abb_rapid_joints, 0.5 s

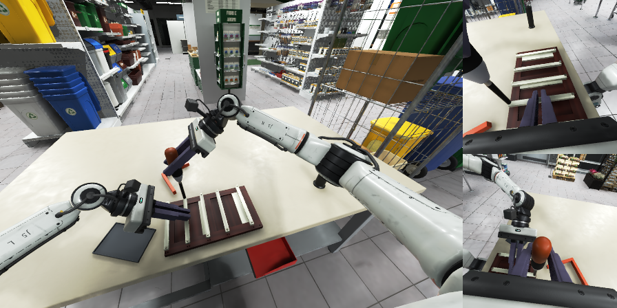R joints 73 21 -62 75 -77 69 -46, 546 64 193, 0 77 -64, 100 1 1, 36. L joints 55 44 -68 95 -76 55 -57, 468 46 38, 1 -75 -66, -100 -1 0, 8. Torso joints 295. Base. Head -16 38. Camera 153 -24 517, 76 -22 -61, -27 -96 0
T_ROB_R: MoveAbsJ [73.2,20.7,-62.1,74.8,-77.1,68.7,-45.5], vmax, fine, tool0;
T_ROB_R: g_MoveTo 35.5;
T_ROB_L: MoveAbsJ [54.6,44.1,-68.3,94.8,-76.4,55.0,-56.6], vmax, fine, tool0;
T_ROB_L: g_MoveTo 8.2;
Set_torso [295.5];
Set_base [0.0,0.0,0.0];
Set_head [-15.9,37.9];

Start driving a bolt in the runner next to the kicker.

T_ROB_R: MoveAbsJ [73.3,20.3,-62.8,74.5,-78.0,68.3,-44.9], vmax, fine, tool0;
T_ROB_R: g_MoveTo 0.0;
T_ROB_L: MoveAbsJ [54.5,44.0,-68.6,94.5,-76.7,55.1,-56.6], vmax, fine, tool0;
T_ROB_L: g_MoveTo 9.1;
Set_base [0.0,-0.1,0.0];
Set_head [-15.8,37.9];
